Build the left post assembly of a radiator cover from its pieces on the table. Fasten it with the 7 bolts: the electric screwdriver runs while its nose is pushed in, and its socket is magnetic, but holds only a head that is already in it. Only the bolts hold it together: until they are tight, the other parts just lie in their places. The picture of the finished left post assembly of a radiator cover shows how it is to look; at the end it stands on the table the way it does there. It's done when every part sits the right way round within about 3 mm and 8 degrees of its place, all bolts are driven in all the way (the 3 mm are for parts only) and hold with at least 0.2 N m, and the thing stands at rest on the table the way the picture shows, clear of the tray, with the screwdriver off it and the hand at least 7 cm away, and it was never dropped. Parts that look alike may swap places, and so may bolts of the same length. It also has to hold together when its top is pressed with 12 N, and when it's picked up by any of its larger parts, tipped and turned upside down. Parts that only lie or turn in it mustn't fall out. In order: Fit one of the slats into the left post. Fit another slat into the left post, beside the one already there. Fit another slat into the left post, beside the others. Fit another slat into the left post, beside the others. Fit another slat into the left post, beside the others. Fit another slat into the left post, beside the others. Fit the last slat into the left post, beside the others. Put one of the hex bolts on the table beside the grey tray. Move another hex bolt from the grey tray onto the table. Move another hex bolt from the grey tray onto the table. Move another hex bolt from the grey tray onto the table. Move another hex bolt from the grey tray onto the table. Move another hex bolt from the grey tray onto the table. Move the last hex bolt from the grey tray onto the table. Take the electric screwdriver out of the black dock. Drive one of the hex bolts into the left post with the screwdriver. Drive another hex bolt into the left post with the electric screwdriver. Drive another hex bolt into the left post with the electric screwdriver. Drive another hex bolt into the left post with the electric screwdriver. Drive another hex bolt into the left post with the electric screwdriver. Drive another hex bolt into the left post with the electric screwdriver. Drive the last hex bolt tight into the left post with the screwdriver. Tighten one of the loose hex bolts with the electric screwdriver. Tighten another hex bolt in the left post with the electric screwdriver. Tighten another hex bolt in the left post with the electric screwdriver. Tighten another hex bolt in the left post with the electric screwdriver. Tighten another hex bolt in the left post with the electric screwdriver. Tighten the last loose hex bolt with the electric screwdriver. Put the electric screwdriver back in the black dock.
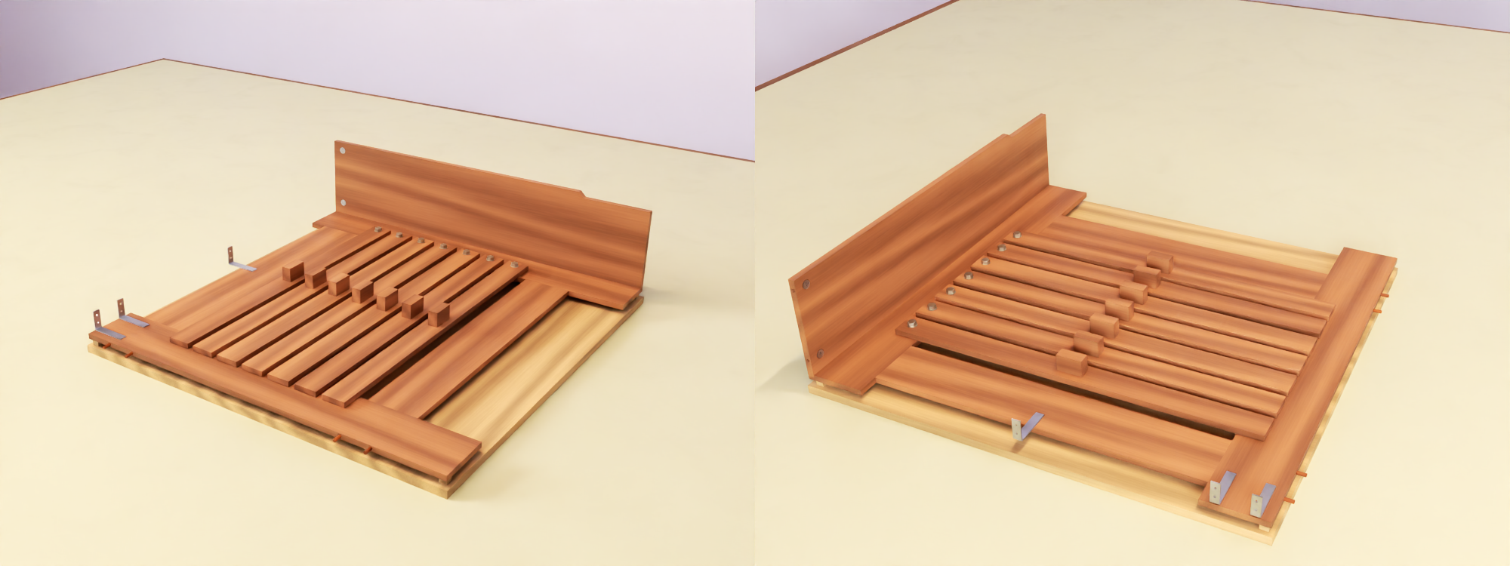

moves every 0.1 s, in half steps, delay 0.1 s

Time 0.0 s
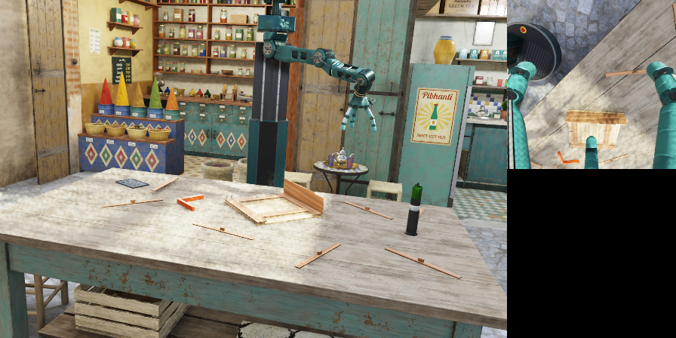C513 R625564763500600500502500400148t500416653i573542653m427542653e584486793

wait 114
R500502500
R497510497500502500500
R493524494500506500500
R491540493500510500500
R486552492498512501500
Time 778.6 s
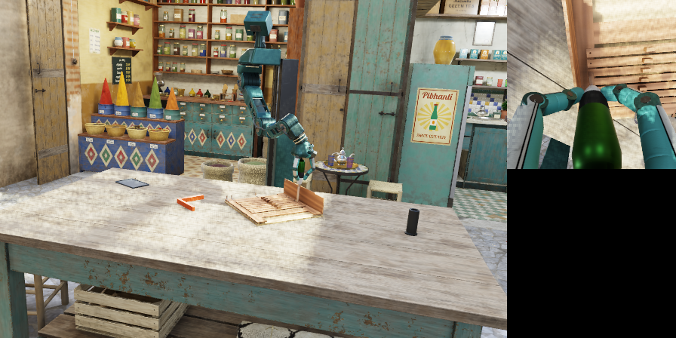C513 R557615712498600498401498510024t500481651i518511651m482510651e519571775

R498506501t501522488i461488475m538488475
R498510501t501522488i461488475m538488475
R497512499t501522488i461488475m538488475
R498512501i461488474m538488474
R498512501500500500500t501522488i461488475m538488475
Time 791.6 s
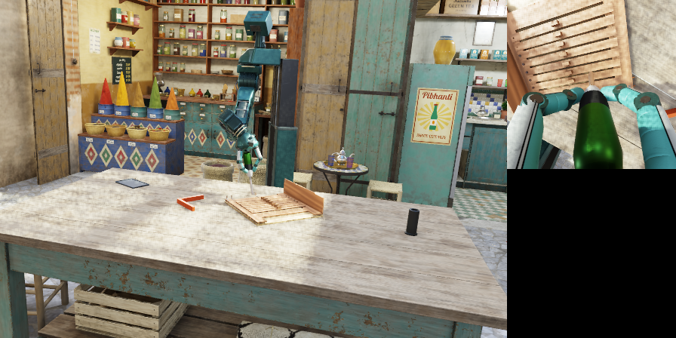C513 R498609710518598491406520527024t500481651i518511651m482510651e485580780

R391510521489516487500t501522488i461487474m537488475
R391510521487518488500t501522488i461487474m537488475
R389508524484518487500t501522488i461487474m537488475
R389506524482520487500t501522488i461487474m537488475
R393504527481522488500t501522488i461487474m537488475
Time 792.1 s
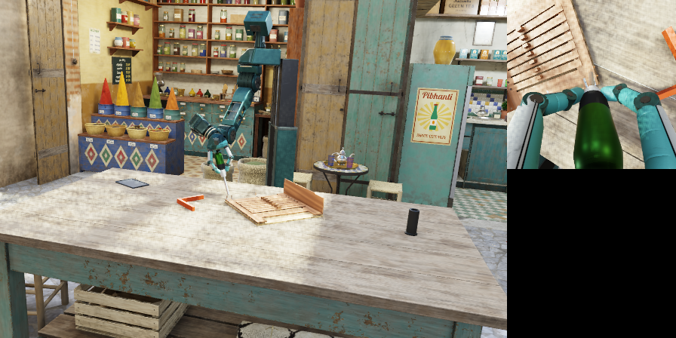C513 R469612715528593475414536537024t500481651i518511651m482510651e469585790

R399502531481522490500t501522488i461487474m537488475
R402504541482524492500t501522488i461487473m537488475
R403508549482524492500t501522488i461487473m537488475
R406510558485524493500t501522488i461487474m537488475
R412512567485522493500t501522488i461487474m537488475
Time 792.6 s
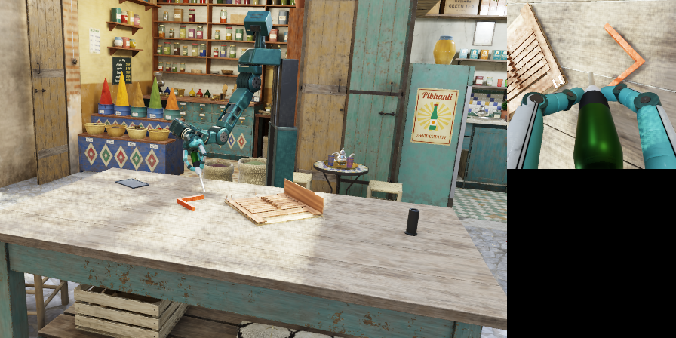C513 R439614727528583452429552548024t500481651i518511651m482510651e458590807

R418516573485522495500t501522488i461487473m537488475
R421522576486524497500t501522488i461487473m537488475
R425522581487524499500t501522488i461487473m537488475
R431520583487524499500t501522488i461487474m537488475
R435522584485526499500t501522488i461487474m537488475
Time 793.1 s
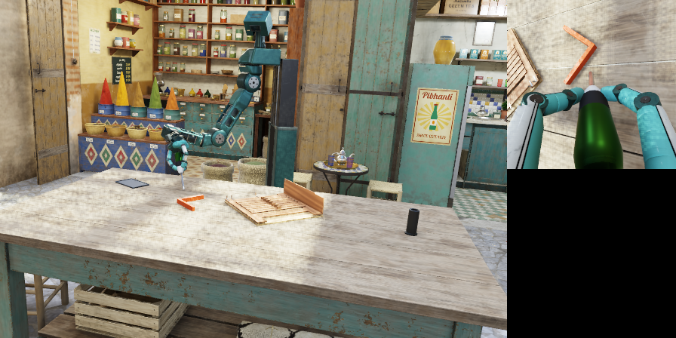C513 R419619745520575437441561554024t500481651i518511651m482510651e456594819

R441524584483528500500t501522488i461487473m537488475
R445520587484532502500t501522488i461487473m537488475
R448518590484534502500t501522488i461487473m537488475
R450516589482536502500t501522488i461487474m537488475
R448516590482540504500t501522488i461487474m537488475
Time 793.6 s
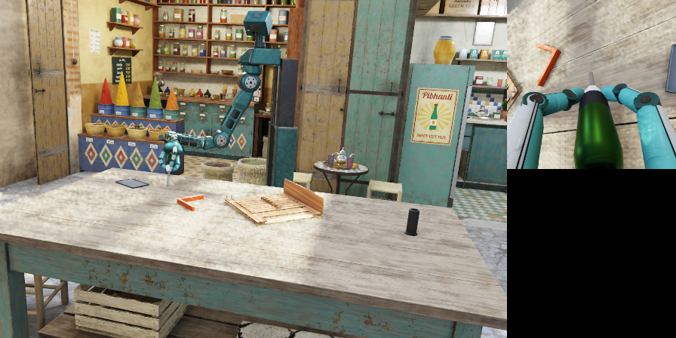C513 R403624768499563423457570558024t500481651i518511651m482510651e460599833

R447516594485542506500t501522488i461487473m537488475
R447516594485542506500t501522488i461487473m537488475
R454516596485544506500t501522488i461487473m537488475
R461516597487544505500t501522488i461487474m537488475
R470516592489542504500t501522488i461487474m537488475
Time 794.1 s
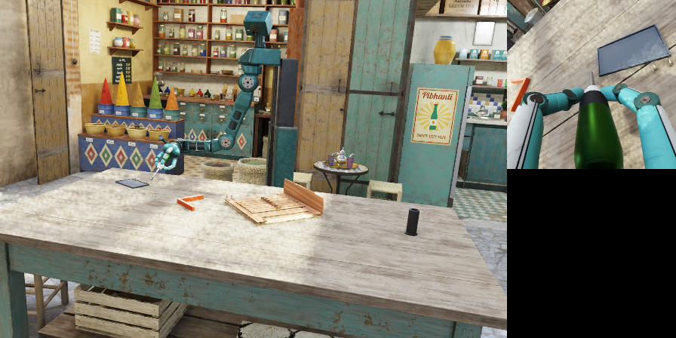C513 R389628793465550421477577559024t500481651i518511651m482510651e469602843

R476516584491538505500t501522488i461487473m537488475
R482518573493532505500t501522488i461487473m537488475
R488520560494526502500t501522488i461487473m537488475
R489520538498518501500t501522488i461487473m537488475
R490522519500512500500t501522488i461487473m537488475
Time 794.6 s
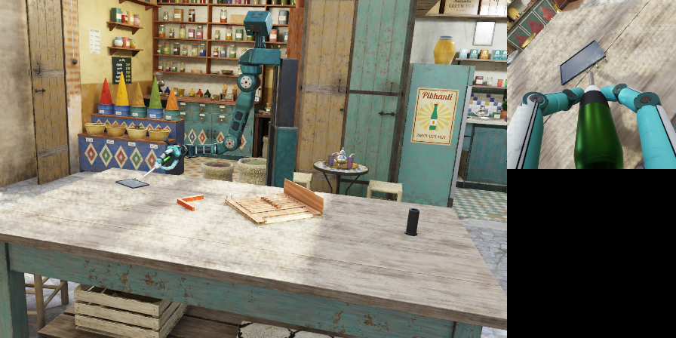C513 R382633814441543432493582557024t500481651i518511651m482510651e476604846

R494514507t501522488i461487473m537488475
Rt501522488i461487473m537488475
R500500500t501522488i461487473m537488475
Rt501522488i461487473m537488475
Rt501522488i461487473m537488475
Rt501522488i461487473m537488475
Rt501522488i461487473m537488475
Rt501522488i461487473m537488475
Rt501522488i461487473m537488475
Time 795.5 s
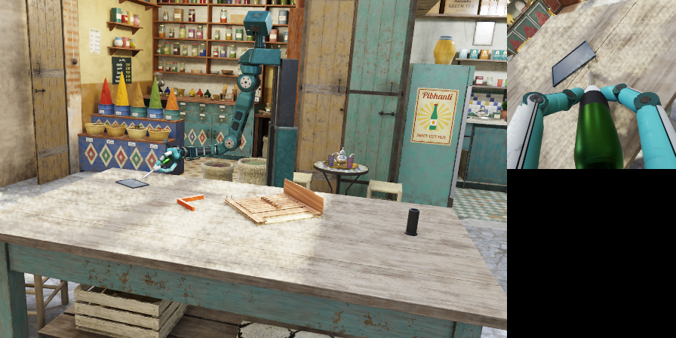C513 R381636815438543434495581558024t500481651i518511651m482510651e476604847

Rt501522488i461487473m537488475
Rt501522488i461487473m537488475
Rt501522488i461487473m537488475
Rt501522488i461487473m537488475
Rt501522488i461487473m537488475
Rt501522488i461487473m537488475
Rt501522488i461487473m537488475
Rt501522488i461487473m537488475
Rt501522488i461487473m537488475
Rt501522488i461487473m537488475
Rt501522488i461487473m537488475
Rt501522488i461487473m537488475
Rt501522488i461487473m537488475
Rt501522488i461487473m537488475
Rt501522488i461487473m537488475
Rt501522488i461487473m537488475
Rt501522488i461487473m537488475
Rt501522488i461487473m537488475
Rt501522488i461487473m537488475
Rt501522488i461487473m537488475
Rt501522488i461487473m537488475
Rt501522488i461487473m537488475
Rt501522488i461487473m537488475
Rt501522488i461487473m537488475
R496498495t501522488i461487473m537488475
R492498490t501522488i461487473m537488475
R489500487t501522488i461487473m537488475
R490500489t501522488i461487473m537488475
R490500489t501522488i461487473m537488475
R492500490t501522488i461487473m537488475
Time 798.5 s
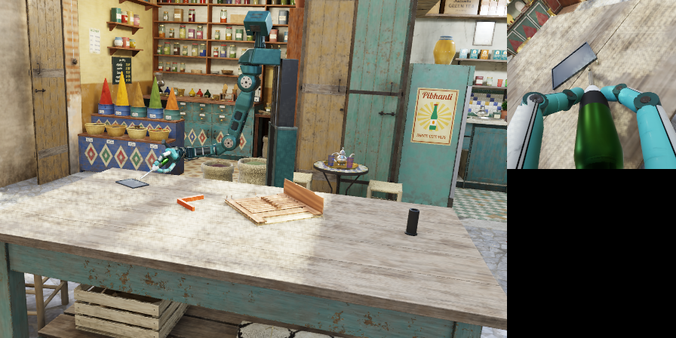C513 R379636813438543434495581558024t500481651i518511651m482510651e474604846

R495500493t501522488i461487473m537488475
Rt501522488i461487473m537488475
R497498499t501522488i461487473m537488475
R497498497t501522488i461487473m537488475
R496498495t501522488i461487473m537488475
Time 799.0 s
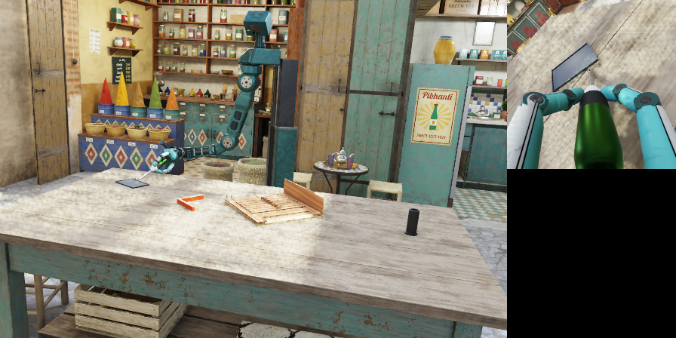C513 R377637811438543434495581558024t500481651i518511651m482510651e473603846

R495496493t501522488i461487473m537488475
R495496493t501522488i461487473m537488475
R496498495t501522488i461487473m537488475
R499498496t501522488i461487473m537488475
R499498496t501522488i461487473m537488475
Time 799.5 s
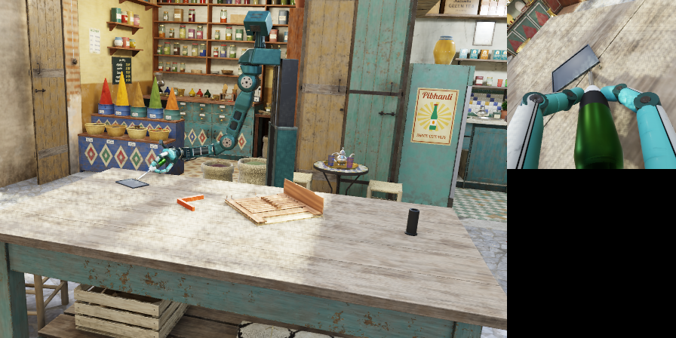C513 R376636809438543434495581558024t500481651i518511651m482510651e472603846

R499498498495504493500t501522488i461487473m537488475
R497498499489508487500t501522488i461487473m537488475
R499498498489508487500t501522488i461487473m537488475
R500496500493506492500t501522488i461487473m537488475
R500496500504498505500t501522488i461487473m537488475
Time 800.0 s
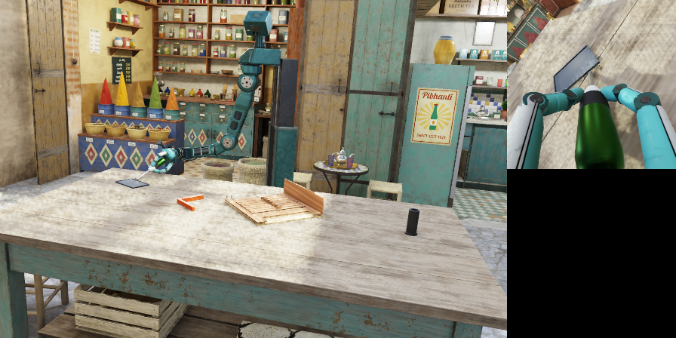C513 R376636809438543434504585552024t500481651i518511651m482510651e473604845

R500498500514490516500t501522488i461487473m537488475
R500498500519486523500t501522488i461487473m537488475
R500498500519486523500t501522488i461487473m537488475
Rt501522488i461487473m537488475
R498498501500500500500t501522488i461487473m537488475
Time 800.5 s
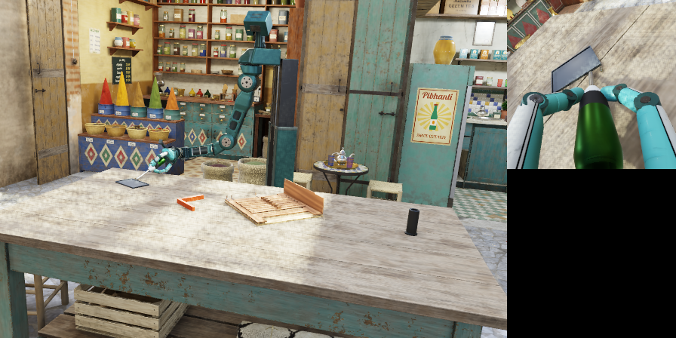C513 R375636809438542434486577562024t500481651i518511651m482510651e470603846

R500498500492506490500t501522488i461487473m537488475
R500498500489508487500t501522488i461487473m537488475
R502500499492506490500t501522488i461487473m537488475
R503498501t501522488i461487473m537488475
R507496506t501522488i461487473m537488475
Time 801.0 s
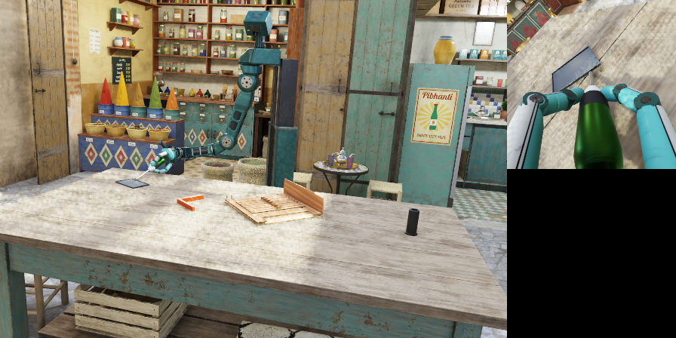C513 R375636809438543434494581558024t500481651i518511651m482510651e471603846

R510496511t501522488i461487473m537488475
R514496516t501522488i461487473m537488475
R515496518t501522488i461487473m537488475
R513498517t501522488i461487473m537488475
R510500515t501522488i461487473m537488475
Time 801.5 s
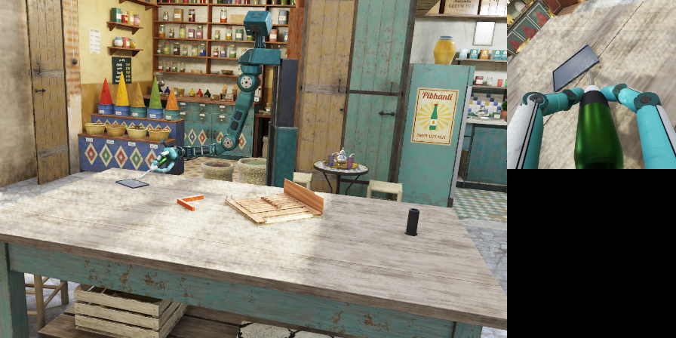C513 R378635812438543434494581558024t500481651i518511651m482510651e474604846

R505500509t501522488i461487473m537488475
Rt501522488i461487473m537488475
Rt501522488i461487473m537488475
Rt501522488i461487473m537488475
Rt501522488i461487473m537488475
Rt501522488i461487473m537488475
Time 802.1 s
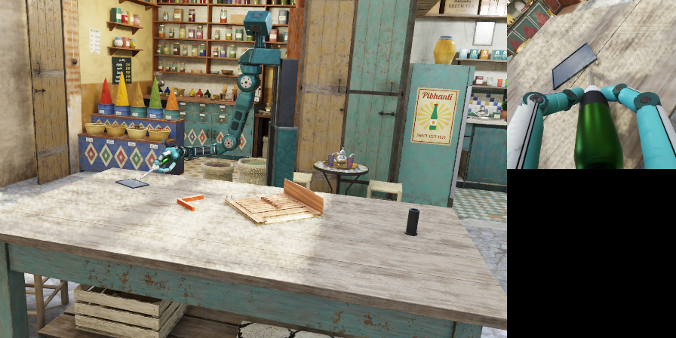C513 R379636814438543434494581558024t500481651i518511651m482510651e475604846

Rt501522488i461487472m537488475
Rt501522488i461487472m537488475
Rt501522488i461487473m537488475
Rt501522488i461487473m537488475
Rt501522488i461487473m537488475
Rt501522488i461487473m537488475
Rt501522488i461487473m537488475
Rt501522488i461487473m537488475
Rt501522488i461487473m537488475
Rt501522488i461487473m537488475
Rt501522488i461487473m537488475
Rt501522488i461487473m537488475
Rt501522488i461487473m537488475
Rt501522488i461487473m537488475
Rt501522488i461487473m537488475
Rt501522488i461487473m537488475
Rt501522488i461487473m537488475
Rt501522488i461487473m537488475
Rt501522488i461487473m537488475
Rt501522488i461487473m537488475
Rt501522488i461487473m537488475
Rt501522488i461487473m537488475
Rt501522488i461487473m537488475
Rt501522488i461487473m537488475
Rt501522488i461487473m537488475
Rt501522488i461487473m537488475
Rt501522488i461487473m537488475
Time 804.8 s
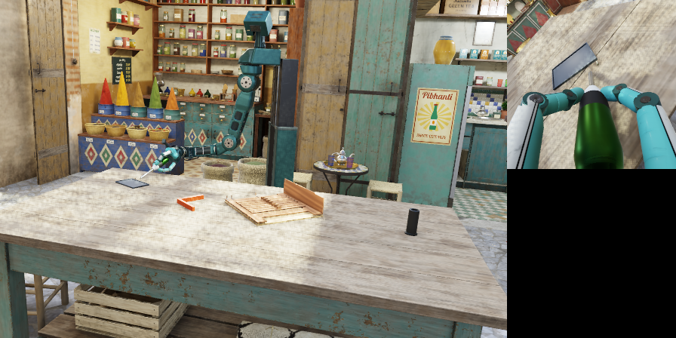C513 R379636814438543434494581558024t500481651i518511651m482510651e475604846

Rt501522488i461487473m537488475
Rt501522488i461487473m537488475
Rt501522488i461487473m537488475
Rt501522488i461487472m537488475
Rt501522488i461487472m537488475
Rt501522488i461487473m537488475
Rt501522488i461487473m537488475
Rt501522488i461487473m537488475
Rt501522489i461487473m537488476
Rt501522488i461487472m537488475
Rt501522488i461487473m537488475
Rt501522488i461487473m537488475
Rt501522488i461487473m537488475
Rt501522488i461487473m537488475
Rt501522488i461487473m537488475
Rt501522488i461487473m537488475
Rt501522488i461487473m537488476
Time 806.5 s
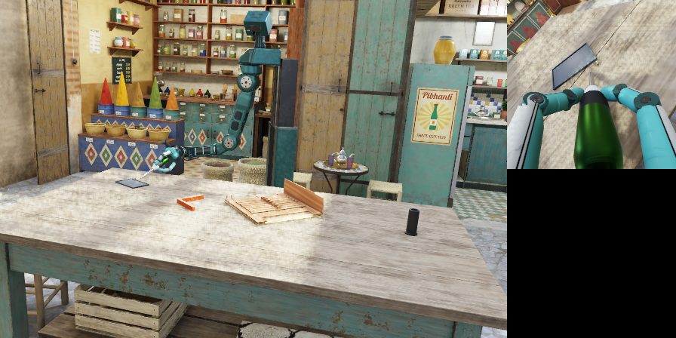C513 R379636814438543434494581558024t500481651i518511651m482510651e475604846

Rt501522488i461487473m537488476
Rt501522488i461487473m537488475
Rt501522488i461487473m537488475
R505486496500496500500t501522488i461487473m537488475
R507474489502494499500t501522488i461487473m537488476
R512468468504486499500t501522488i461487472m537488475
R517468442505476496500t501522488i461487472m537488475
R522470421507468495500t501522488i461487473m537488475
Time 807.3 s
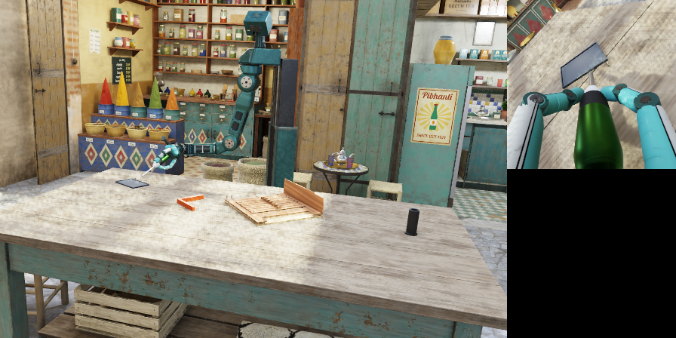C513 R381631808444545430490580559024t500481651i518511651m482510651e475604846

R524474410509462495500t501522488i461487473m537488475
R527476405511460494500t501522488i461487472m537488475
R529476404511460496500t501522488i461487472m537488475
R535480404513462495500t501522488i461487472m537488475
R539484403513462495500t501522488i461487473m537488476
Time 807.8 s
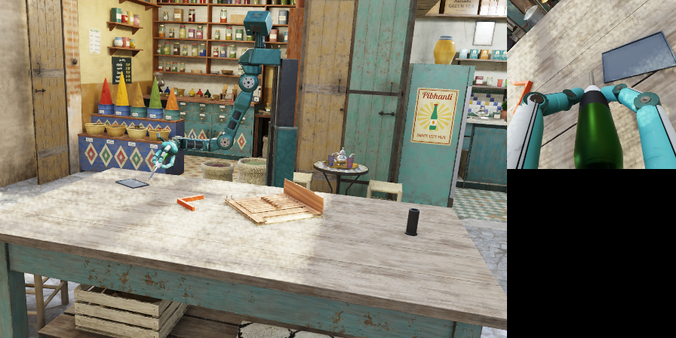C513 R390624781476555420472575560024t500481651i518511651m482510651e465601840

R541482404514462497500t501522488i461487473m537488476
R544478407514464497500t501522488i461487472m537488475
R549478407515466499500t501522488i461487472m537488475
R551478408515468499500t501522488i461487472m537488475
R556476409515470499500t501522488i461487473m537488476
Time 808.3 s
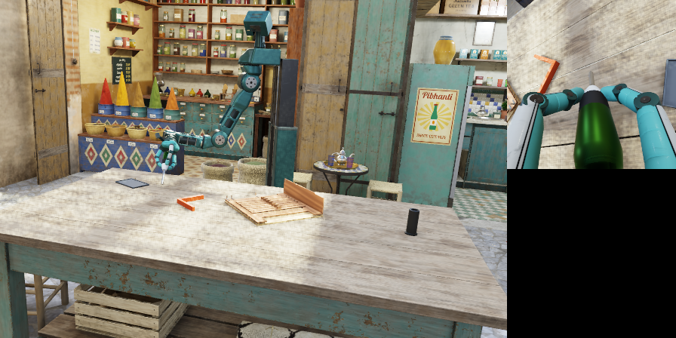C513 R404620755503566425454567558024t500481651i518511651m482510651e457596829

R558472410515472501500t501522488i461487473m537488476
R562472413514474503500t501522488i461487472m537488475
R564474412514476503500t501522488i461487472m537488475
R567476416514478503500t501522488i461487472m537488475
R567476422514478503500t501522488i461487473m537488476
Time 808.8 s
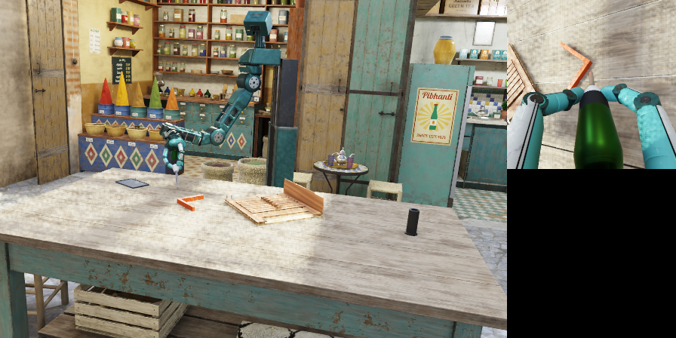C513 R421614731518576438439558554024t500481651i518511651m482510651e454591813

R572478431514480503500t501522488i461487473m537488476
R578480433515480505500t501522488i461487472m537488475
R583482437517482506500t501522488i461487472m537488475
R587482440520484508500t501522488i461487472m537488475
R591484445522486509500t501522488i461487473m537488476
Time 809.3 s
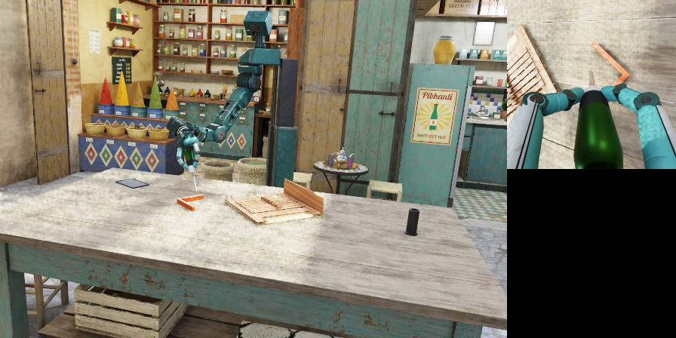C513 R440610715524585453428548551024t500481651i518511651m482510651e456586800

R590486450522486509500t501522488i461487473m537488476
R596486454521488509500t501522488i461487472m537488475
R601486456521490509500t501522488i461487472m537488475
R603486462519490512500t501522488i461487473m537488476
R601484469517490511500t501522488i461487473m537488476
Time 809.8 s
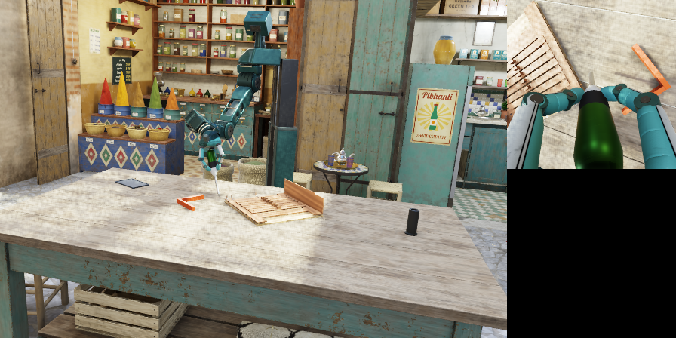C513 R469607702519595477418528550024t500481651i518511651m482510651e469577782

R604486476514492510500t501522488i461487473m537488476
R606490482512492510500t501522488i461487473m537488476
R608490486512490510500t501522488i461487473m537488476
R606486486510490509500t501522488i461487473m537488476
R608488492507490508500t501522488i461487473m537488476
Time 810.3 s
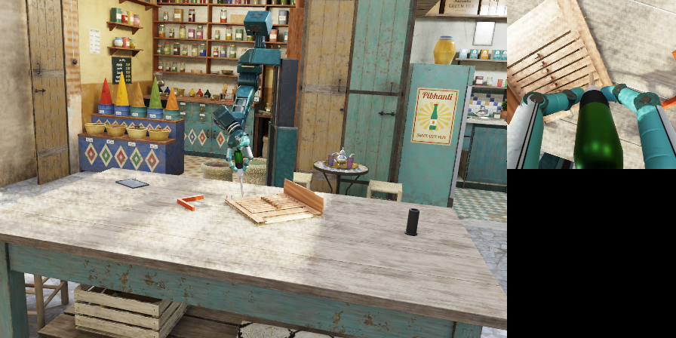C513 R497605697511599490412514545023t500481651i518511651m483510651e485571772

R610490498505490507500t501522488i461487473m537488476
R611492506505488507500t501522488i461487473m537488476
R609492511505488507500t501522488i461487473m537488476
R607494518503488508500t501522488i461487473m537488476
R604496521503490508500t501522488i461487473m537488476
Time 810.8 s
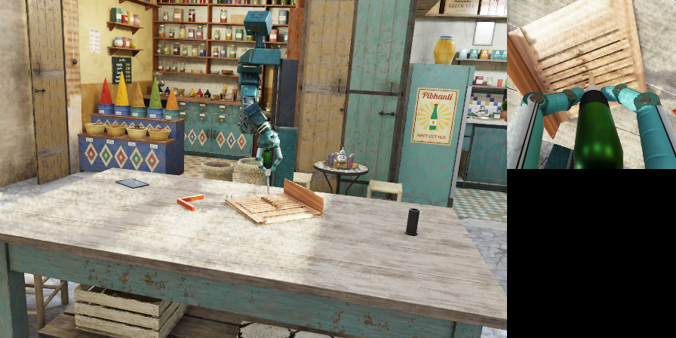C513 R526603698504600496407505536023t500481651i518511651m483510651e502568770

R605498523502490506500t501522488i461487473m537489476
R603498524502488506500t501522488i461487473m537489476
R599502525502488506500t501522488i461487473m537489476
R590506524500490504500t501522488i461487472m537489476
R572516522499492503500t501522488i461487473m537489476
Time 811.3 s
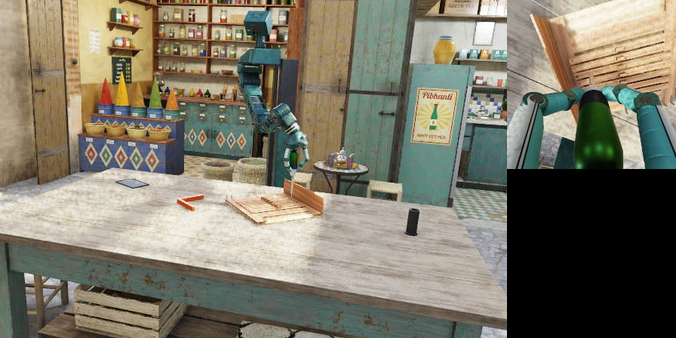C513 R551604704499600498404500527023t500481651i518511651m483510651e515566771

R549524516501494502500t501522488i461487473m537489476
R525528510501496502500t501522488i461487473m537489476
R508524505t501522488i461487472m537489476
R501514504t501522488i461487472m537489476
Rt501522488i461487473m537489476
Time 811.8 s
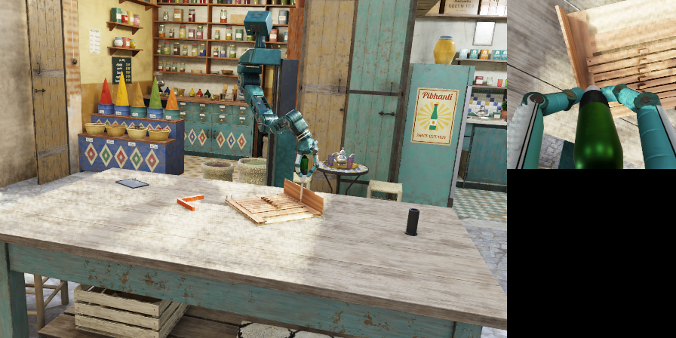C513 R560611707497600498403498523023t500481651i518511651m483510651e521566773

Rt501522488i461487473m537489476
Rt501522488i461487473m537489476
Rt501522488i461486472m537489476
Rt501522488i461486472m537489476
Rt501522488i461487473m537489476
Rt501522488i461487473m537489476
Rt501522488i461487473m537489476
Rt501522488i461486472m537489476
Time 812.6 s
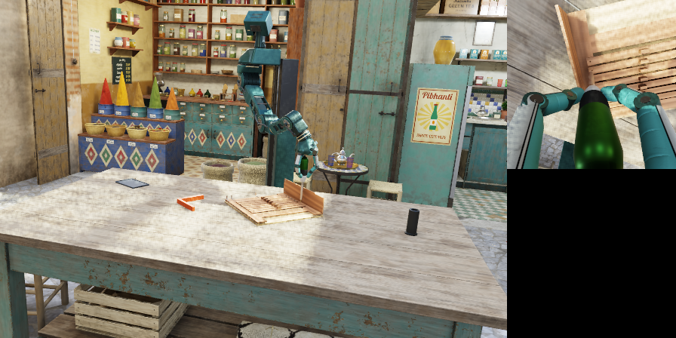C513 R560611707497600498403498523023t500481651i518511651m483510651e521566773

Rt501522488i461486472m537489476
Rt501522488i461487473m537489476
Rt501522488i461487473m537489476
Rt501522488i461486473m537489476
Rt501522488i461486472m537489476
Rt501522488i461487473m537489476
Rt501522488i461487473m537489476
Rt501522488i461487473m537489476
Rt501522488i461487473m537489476
Rt501522488i461487473m537489476
Rt501522488i461487473m537489476
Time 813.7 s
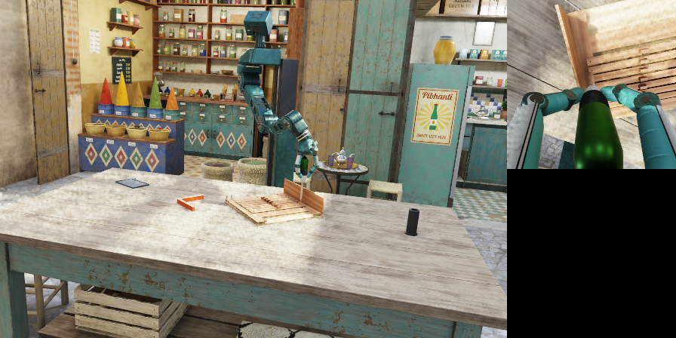C513 R560611707497600498403498523023t500481651i518511651m483510651e521566773

Rt501522488i461487473m537489476
Rt501522488i461486473m537489476
Rt501522488i461486473m537489476
Rt501522488i461487473m537489476
Rt501522488i461487473m537489476
Rt501522488i461487473m537489476
Rt501522488i461487473m537489476
Rt501522488i461487473m536489476
Rt501522488i461487473m536489476
R499502503t501522488i461486473m536489477
R500506504497500499500t501522488i461486473m536489477
R499508503t501522488i461486473m536489477
R498504501t501522488i462487473m536489476
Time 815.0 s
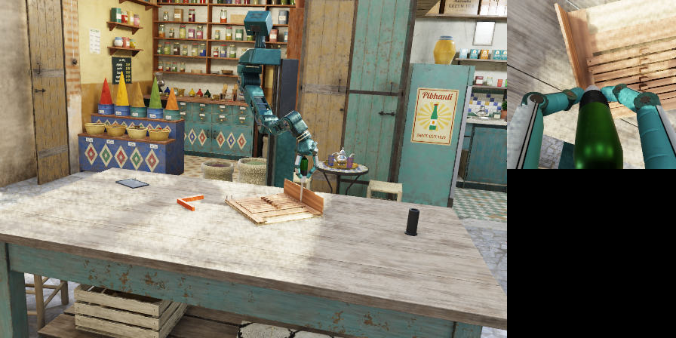C513 R560612708498600497403498523023t500481651i518511651m483510651e521568774

R498502501t501522488i462487473m536489476
Rt501522488i461486473m536489477
R498500501t501522488i461486473m536489477
R498500501t501522488i461486473m536489477
R498500501t501522488i462487473m536489477
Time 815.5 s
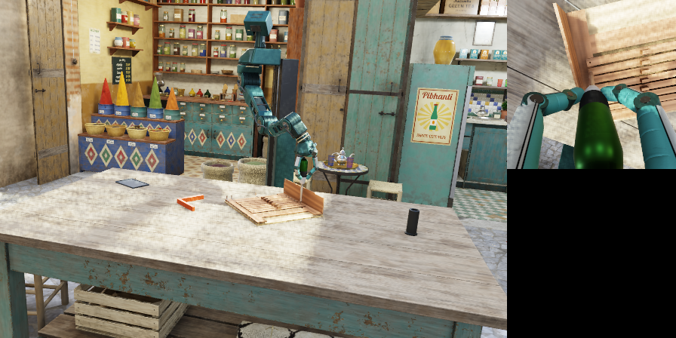C513 R560613708498600497403499523023t500481651i518511651m483510651e521568774

R500502500t501522488i462487473m536489477
Rt501522488i461486473m536489477
Rt501522488i461486473m536489477
Rt501522488i461486473m536489477
Rt501522488i462487473m536489477
Rt501522488i462487473m536489477
Rt501522488i461486473m536489477
Rt501522488i461486473m536489477
Rt501522488i461486473m536489477
Rt501522488i462486473m536489477
Rt501522488i462486473m536489477
Rt501522488i462486473m536489477
Rt501522488i461486473m536489477
Rt501522488i461486473m536489477
Rt501522488i462486473m536489477
Rt501522488i462486473m536489477
Rt501522488i462486473m536489477
Rt501522488i461486473m536489477
Rt501522488i461486473m536489477
Rt501522488i462486473m536489477
Rt501522488i462486473m536489477
R500500500t501522488i462486473m536489477
R500498500t501522488i461486473m536489477
R500496500t501522488i461486473m536489477
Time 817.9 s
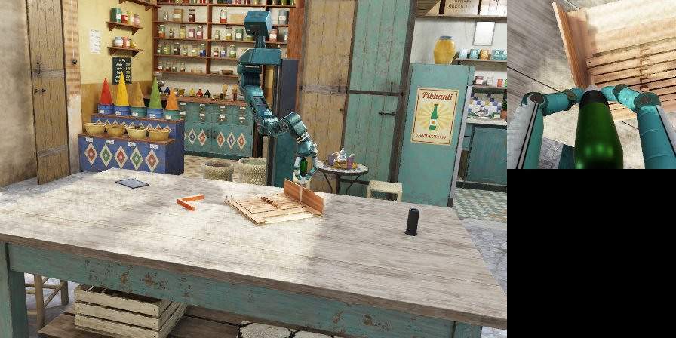C513 R560613708498600497403499523023t500481651i518511651m483510651e521568774

R498496501500504500500t501522488i462486473m536489477
R498496501500506500500t501522488i462486473m536489477
Rt501522488i462486473m536489477
R500498500t501522488i461486473m536489477
R500500500t501522488i461486473m536489477
Rt501522488i462486473m536489477
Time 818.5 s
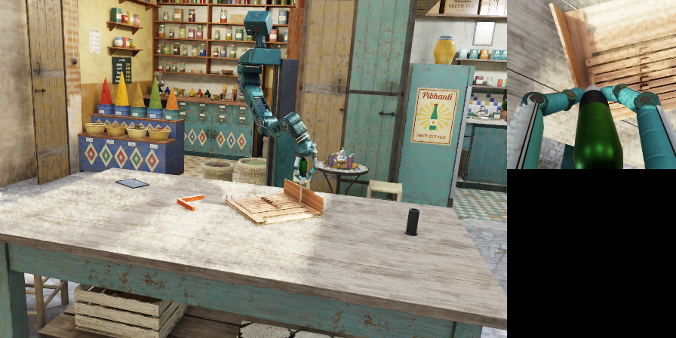C513 R559613708498600497403499526023t500481651i518511651m483510651e521569774

R498502501t501522488i462486473m536489477
Rt501522488i462486473m536489477
Rt501522488i461486473m536489477
R500502500t501522488i461486473m536489477
Rt501522488i462486473m536489477
Rt501522488i462486473m536489477
Rt501522488i462486473m536489477
Rt501522488i461486473m536489477
Rt501522488i461486473m536489477
Rt501522488i462486473m536489477
Rt501522488i462486473m536489477
Rt501522488i462486473m536489477
Rt501522488i461486473m536489477
Rt501522488i461486473m536489477
Rt501522488i462486473m536489477
Rt501522488i462486473m536489477
Rt501522488i462486473m536489477
Rt501522488i461486473m536489477
Rt501522488i461486473m536489477
Rt501522488i462486473m536489477
Rt501522488i462486473m536489477
Rt501522488i462486473m536489477
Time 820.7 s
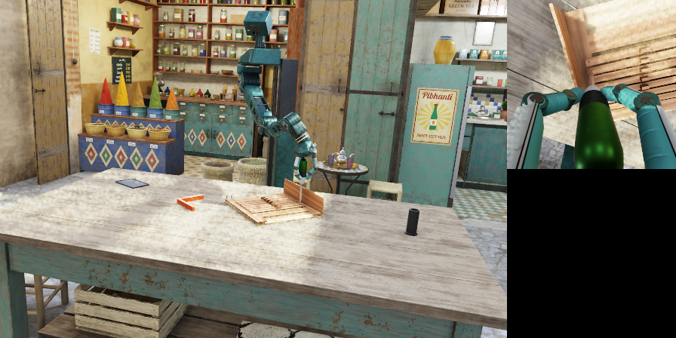C513 R559613708498600497403499526023t500481651i518511651m483510651e521569774

Rt501522487i461486472m536489477
R500500500t501522487i461486472m536489477
R500496500t501522488i462486473m536489477
R500494500500498500500t501522488i462486473m536489477
R500494500500496500500t501522488i462486473m536489477
R500494500500496500500t501522488i462486473m536489477
R500496500t501522488i462486473m536489477
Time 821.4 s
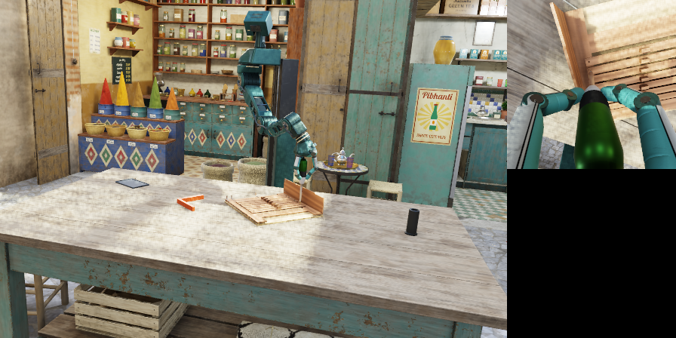C513 R559613708497600497403498524023t500481651i518511651m483510651e521568774

R500498500t501522488i462486473m536489477
R501500497t501522488i462486473m536489477
R501502497t501522488i462486473m536489477
Rt501522488i462486473m536489477
R501500502t501522488i462486473m536489477
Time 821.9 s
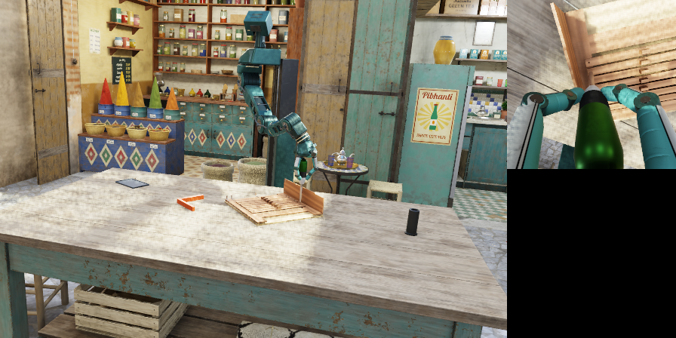C513 R559614707497600497403498524023t500481651i518511651m483510651e521568774

Rt501522488i462486473m536489477
Rt501522488i462486473m536489477
Rt501522488i462486473m536489477
Rt501522488i462486473m536489477
Rt501522488i462486473m536489477
Rt501522488i462486473m536489477
Rt501522488i462486473m536489477
Rt501522488i462486473m536489477
Rt501522488i462486473m536489477
Rt501522488i462486473m536489477
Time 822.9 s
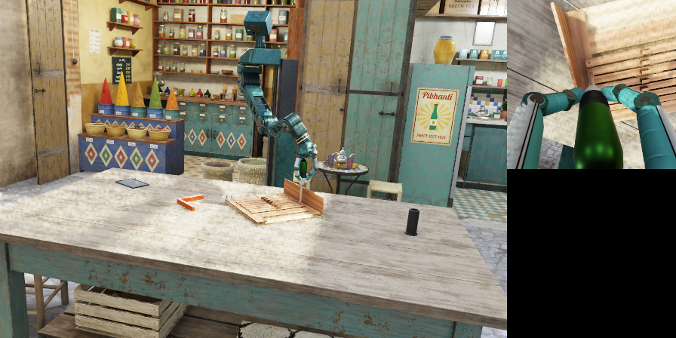C513 R559614707498600497403498524023t500481651i518511651m483510651e521568774

Rt501522488i462486473m536489477
Rt501522488i462486473m536489477
Rt501522488i462486473m536489477
Rt501522488i462486473m536489477
Rt501522488i462486473m536489477
Rt501522487i462486472m536489477
Rt501522487i462486472m536489477
Rt501522488i462486473m536489477
Rt501522488i462486473m536489477
Rt501522488i462486473m536489477
Rt501522488i462486473m536489477
Rt501522488i462486473m536489477
Rt501522488i462486473m536489477
R500498500t501522488i462486473m536489477
R502500499t501522488i462486473m536489477
R502500499t501522488i462486473m536489477
R500502500t501522488i462486473m536489477
R500502500t501522488i462486473m536489477
